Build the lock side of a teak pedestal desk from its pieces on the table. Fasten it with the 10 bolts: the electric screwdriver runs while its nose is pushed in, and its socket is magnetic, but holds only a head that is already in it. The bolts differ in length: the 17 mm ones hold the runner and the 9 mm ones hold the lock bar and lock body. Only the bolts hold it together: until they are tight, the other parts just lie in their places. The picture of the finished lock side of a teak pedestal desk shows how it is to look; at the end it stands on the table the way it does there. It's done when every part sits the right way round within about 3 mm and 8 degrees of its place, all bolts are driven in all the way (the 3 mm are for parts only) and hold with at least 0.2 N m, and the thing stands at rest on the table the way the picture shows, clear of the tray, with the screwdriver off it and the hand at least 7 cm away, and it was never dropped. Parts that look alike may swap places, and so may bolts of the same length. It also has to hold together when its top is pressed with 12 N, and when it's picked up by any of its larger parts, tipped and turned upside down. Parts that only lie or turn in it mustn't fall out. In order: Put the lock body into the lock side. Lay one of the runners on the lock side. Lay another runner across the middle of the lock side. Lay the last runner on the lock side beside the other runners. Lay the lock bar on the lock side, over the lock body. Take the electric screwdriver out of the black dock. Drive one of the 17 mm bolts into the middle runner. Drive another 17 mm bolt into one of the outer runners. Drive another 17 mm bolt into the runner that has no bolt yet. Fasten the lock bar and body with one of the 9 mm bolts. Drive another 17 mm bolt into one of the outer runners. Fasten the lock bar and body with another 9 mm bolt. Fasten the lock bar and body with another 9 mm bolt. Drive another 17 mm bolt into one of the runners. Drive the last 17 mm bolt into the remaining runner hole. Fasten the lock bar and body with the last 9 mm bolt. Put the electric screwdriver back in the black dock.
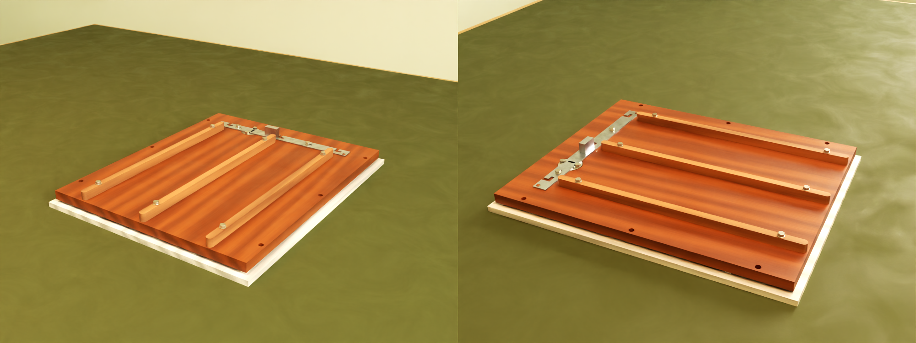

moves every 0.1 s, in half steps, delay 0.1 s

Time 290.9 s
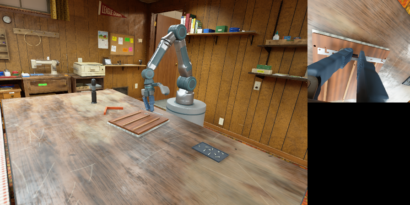C517 R503605540517598488579479442017e539467583

hold
hold
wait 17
R500498500
R501502498
R503506495
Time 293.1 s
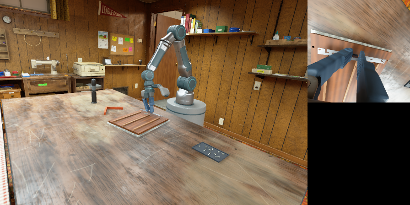C517 R503606540517598488579479442017e539468583

R503508495
R502508497
R501508498
R501506498
R500504500
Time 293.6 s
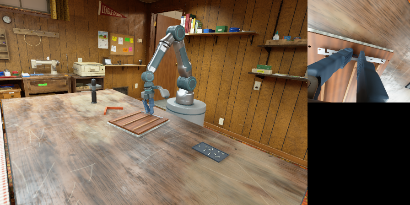C517 R503609539517598488579479442017e537469581

hold
R502502501
R502502501
hold
R500500500
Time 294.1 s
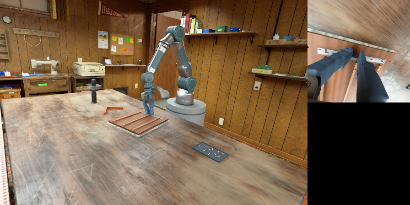C517 R503610539517598488579479442017e536469580

hold
R502498501
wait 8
R500498500
R500500500
hold
R503500499
hold
R503500502
hold
R502500504
R501500503
hold
R499500502
hold
R497502501
hold
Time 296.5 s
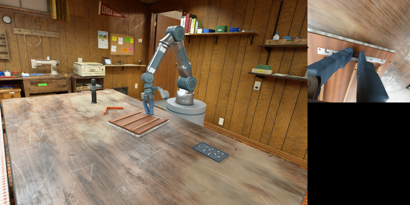C517 R503610538517598488579479442017e536469580

R498502499
R501502498
hold
hold
R502502501
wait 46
R502504501500500500503
R502502501
R502502501500500500507
R503500499
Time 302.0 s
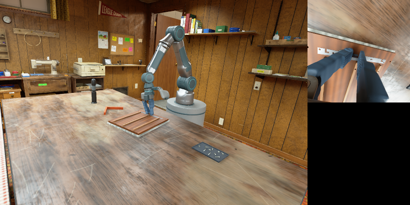C517 R503610538516598488579480442023e536469580

R503498499498500499504
R503496499
R502492501500500500503
R501484503
R499476502
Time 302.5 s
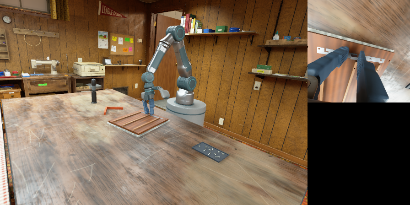C517 R503608538517598488579480442028e538469581

R499474502
R500474500
R502482501
hold
hold
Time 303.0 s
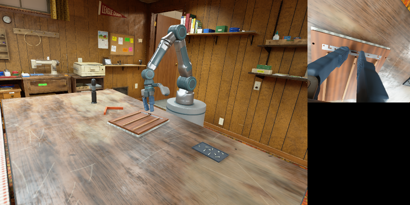C517 R503604538517598488579479442028e540467583

R502498501
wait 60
R502484501
R502466501500500500504
R497446505494502506500
R488434511487506508500
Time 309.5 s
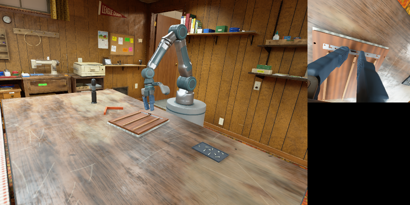C517 R503598538516598487579480442031e544465587

R465438527482512512500
R439450544481520511500
R422468556481524511500
R417478563483526511505
R418486561485524512500
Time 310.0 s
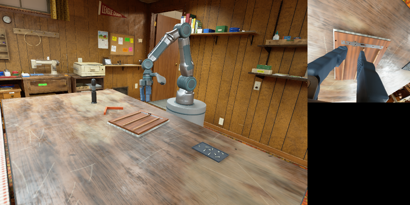C517 R488587549503595469570476433037e550461598

R418492558487524513500
R418498558488522514500
R417500563489522517505
R414500568491520518500
R412500571492520519500
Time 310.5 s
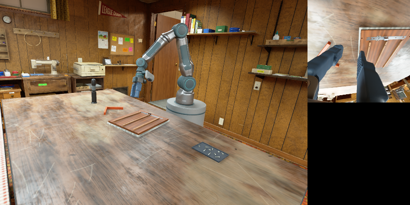C517 R466586565485590459559475423042e544462604

R413500569494518520500
R415498566496518521505
R416494564497516522500
R417494567500514522500
R418498565503514521500
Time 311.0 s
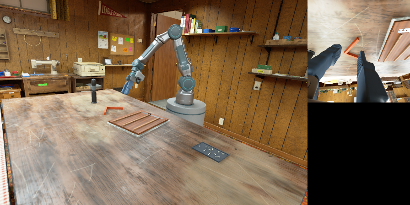C517 R446586581466584459552480417047e536465609

R419502564504514522503
R421500560506512521500
R424498560505510518500
R429496556506510516500
R436496549506510513500
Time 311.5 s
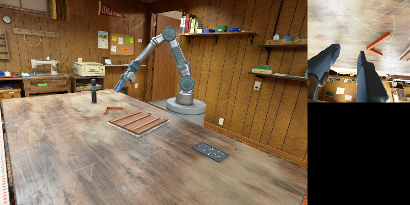C517 R424586599448578466545492411050e526470614

R446494541504508512500
R454496537503506509500
R462496532503506509500
R468496529504504508500
R477496523504504505500
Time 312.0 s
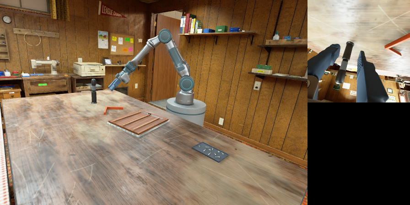C517 R413586607440575471541498409050e521473616

R485496519502502504500
R493498510
hold
hold
hold
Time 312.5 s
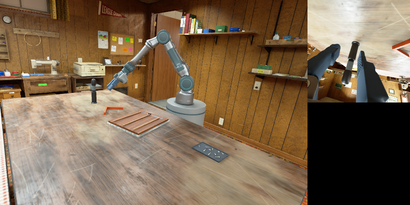C517 R410586611439574473540500408050e519474617

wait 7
R495496497
R484496492
R471496483
R460496478
R453498473
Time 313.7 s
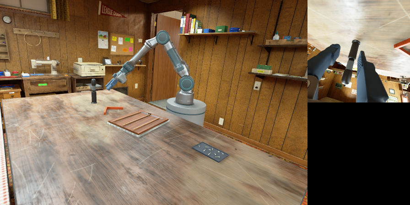C517 R405586608439574473540500408050e516476616

R451498472
R453498473
R451496472
R450496474
R449496475
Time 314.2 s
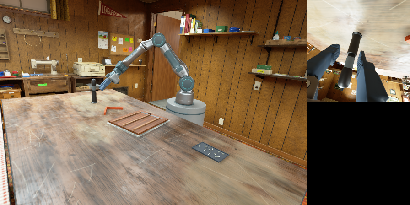C517 R391586601439575473540500408050e507482613

R454494479
R462496484
R472496488
R479496491
R487496494
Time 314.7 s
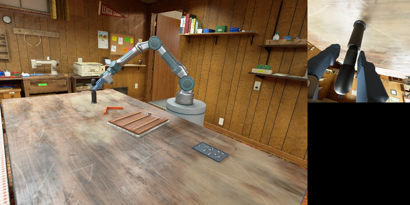C517 R381586597439575473540500408050e502487611

hold
R503496499502502501500
hold
hold
hold
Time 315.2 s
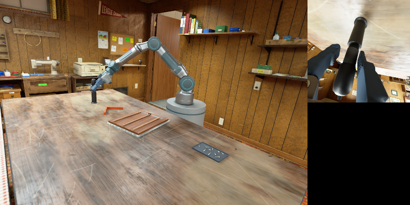C517 R380586597438574474539500408050e501488611

hold
R502496501
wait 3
R503496499500500500490
R504496505
R506496509
R506498509
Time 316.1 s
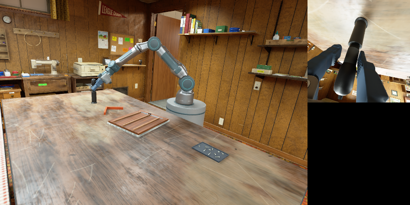C517 R380586598439575474539500408040e502487611

hold
R503498502
R503498502500500500493
hold
hold
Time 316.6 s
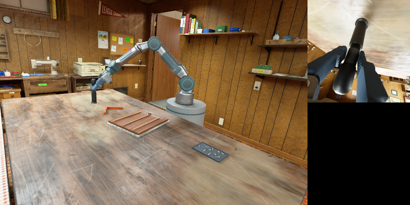C517 R380586598439574474539500408033e502487612

R503498502500500500493
hold
hold
R503498502500500500490
R503498502500500500490
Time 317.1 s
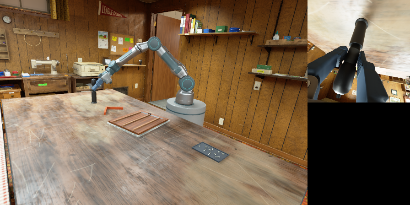C517 R380586598439574473539500408031e502487612

R503498502502500501490
hold
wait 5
R503496502
R502488501
R502478501
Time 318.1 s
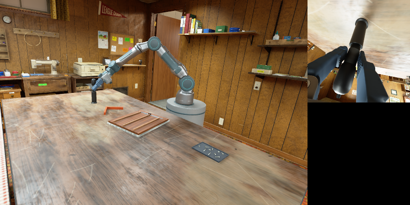C517 R380586598438574474540500408031e502487612

R501458503
R502444501
R502434501
R503430499
R504432498
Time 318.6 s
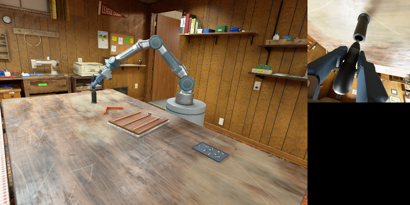C517 R380573599438574474539500408031e506483612

R504434498
R503442499
R502452501
R502460501
R504468501
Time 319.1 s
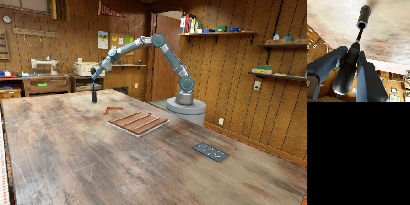C517 R380561598439574474539500408031e510480612

R506478499
hold
R503494499
hold
hold
hold
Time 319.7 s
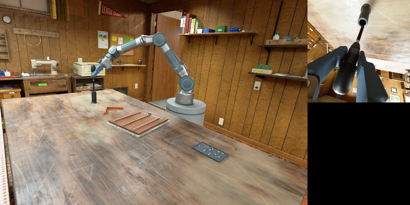C517 R380558598438574474539500408031e511479611

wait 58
R504482501
R504466501
R517452489502498501500
R534450475502494501500
R554456452501490498500
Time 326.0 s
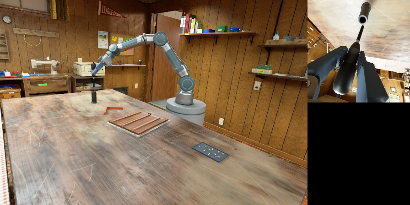C517 R384550595439574473542501409031e515476611

R566466438503488495500
R571480427504484491500
R574488422505482489500
R576492423505482489500
R578494422505482489500
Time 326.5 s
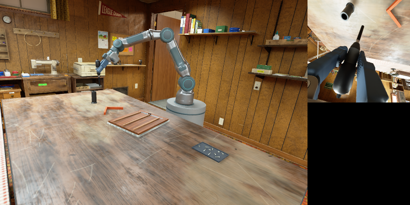C517 R402546576449580468554501416031e526470605

R580496424506480487500
R578500422506480487500
R577502421506478487500
R578504420508478488500
R577502421509478489500
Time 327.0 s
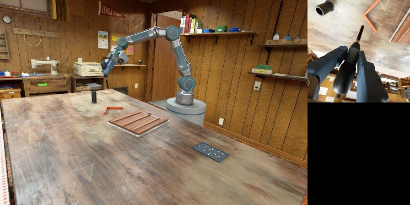C517 R421548556464587466568500427031e534466600

R576502423509478489500
R573502424509476489500
R569504421509476489500
R573500419511476491500
R578496420511476491500
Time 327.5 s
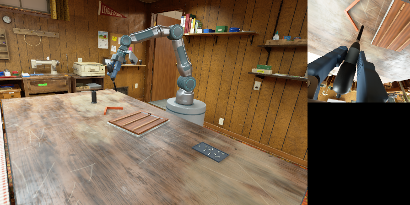C517 R439549536478592469582500442031e538466594

R579496421510476492500
R578500422512476493500
R580502424512476493500
R582502425512476493500
R582502427511476495500
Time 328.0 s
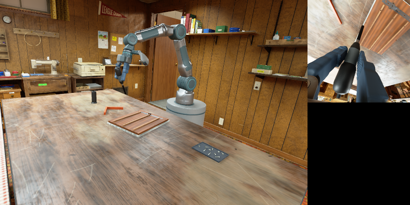C517 R457550518488596475591500458031e541466587

R583504430512476496500
R584506431511476498500
R584506431511476498500
R583504430511476498500
R581504429513476499500
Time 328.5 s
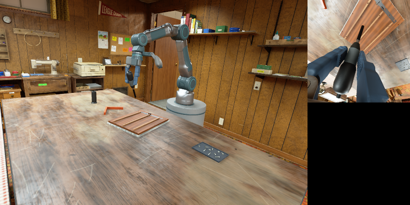C517 R480552498495599485598502481031e545467578

R580502431512476501500
R581498434510476499500
R582496439509478501500
R579500442509478501500
R580504445509478504500
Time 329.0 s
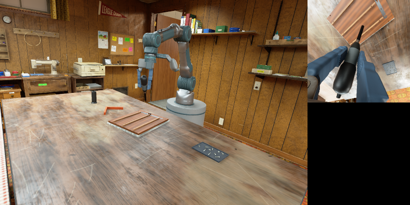C517 R500553481496600494600504501031e549470567

R581508448509478504500
R582516446509480504500
R580524445509480501500
R572542447512482501500
R562556455512486501500
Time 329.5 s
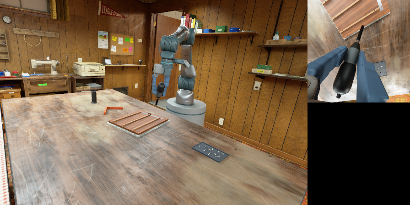C517 R518559468494600502598506518031e554476554

R545566465514490500500
R527564477514492500500
R514560486512496501500
R508556491507498500500
R507546497
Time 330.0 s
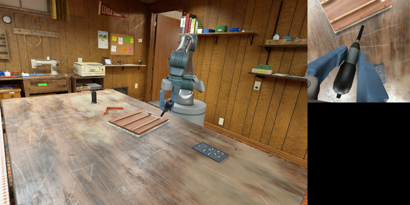C517 R525577461493599514597503524031e554486541

R503538499
R502528501
R502522501
R502510501
hold
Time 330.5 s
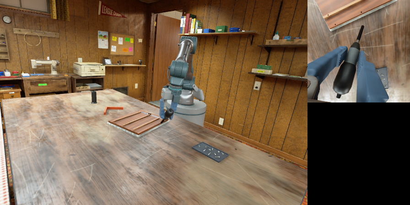C517 R526585460493599514597503524031e554489538

hold
hold
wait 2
B500505500
B500516500
B500531500
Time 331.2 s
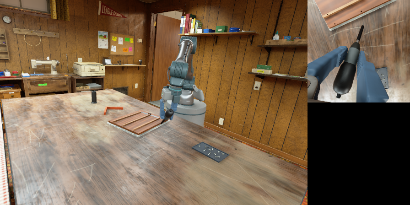C517 R528584458494599513597503524031e556489537

B501544501
B501555501
R502496501 B501561501
B501565500
B501563500
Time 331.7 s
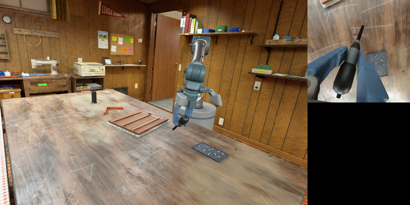C517 R548585435493599514597503524031e573489515

B500558501
B500549501
B500537501
B501523500
hold
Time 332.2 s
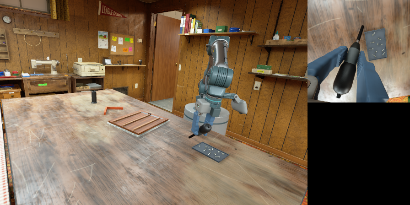C517 R560585420493599514597503525031e588488499

hold
hold
hold
hold
hold
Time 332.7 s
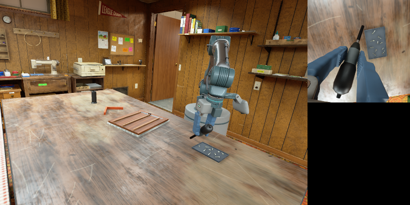C517 R560585420493599514597503525031e588488498

hold
hold
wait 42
R501488503
R501474506498500499500
R511460509499502494500
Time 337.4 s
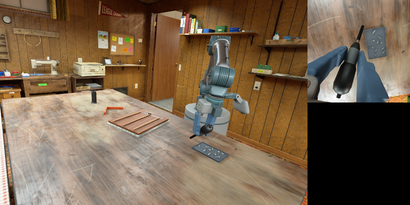C517 R560582420494599513597503525031e588488499

R529460517503502485500
R546476521509500475500
R554500524515500467500
R546526521518502462500
R528548516519504465500
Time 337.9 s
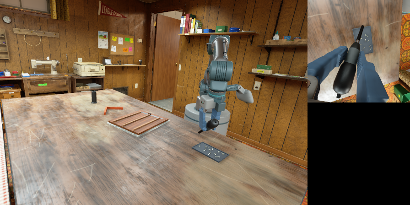C517 R571580424516596522595480523031e586489498

R509558508517504471500
R499556502513504477500
R494546501508504484500
R496536502504502491500
R498528503
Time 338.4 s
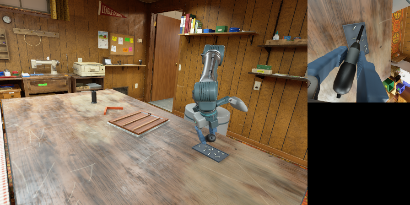C517 R571594425534589531590460517031e579502489

R499520502
R499512502
hold
hold
hold
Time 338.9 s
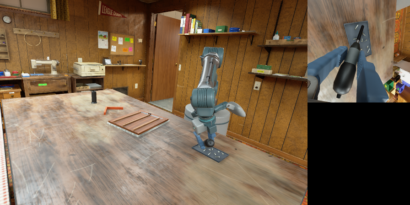C517 R571598425534589531590460517031e578504488

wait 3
R501498503
R499500502
R499502502
hold
R501500503
hold
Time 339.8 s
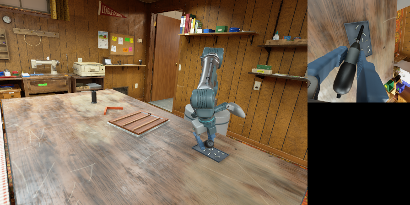C517 R571599424534589531590460517031e578504488

R501500503
R501500503
R501500503
hold
R501496503
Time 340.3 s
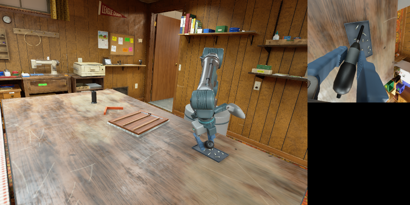C517 R571600425534589531590460517031e578505487

hold
hold
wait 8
R500498500
hold
hold
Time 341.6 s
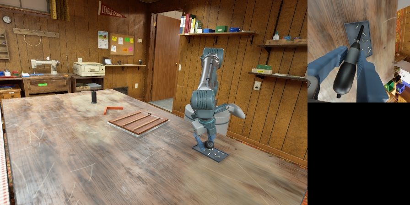C517 R571600425534589531590459516031e578505487

R501496503
hold
hold
hold
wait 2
R501498503498502503500
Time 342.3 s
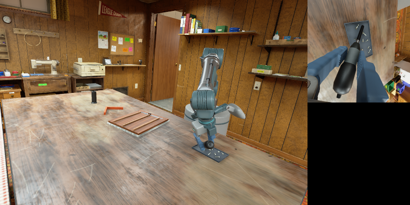C517 R571600425534589531590460517031e578505487

R499498502499508512500
R500498500500512522500
R498500499499514526500
R500500500500512522500
R500498500499508512500
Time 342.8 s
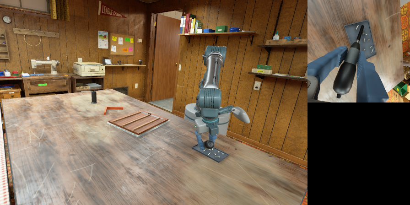C517 R571600424522593530596474507031e582502488

R500498500
hold
R499496502497500501500
hold
hold
R501498503
